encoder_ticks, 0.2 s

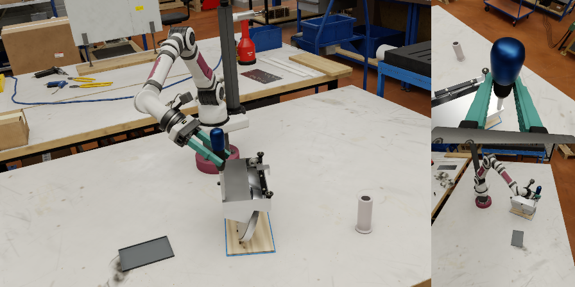R joints 41 31 85 40 82 48, 496 -158 307, 65 55 -53, 64 -76 0, 30. Camera 1382 -471 818, -85 29 -45, 37 92 -10
2512,2403,3010,2504,2984,2594,30

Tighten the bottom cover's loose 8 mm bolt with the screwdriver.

2511,2404,3012,2504,2980,2595,0
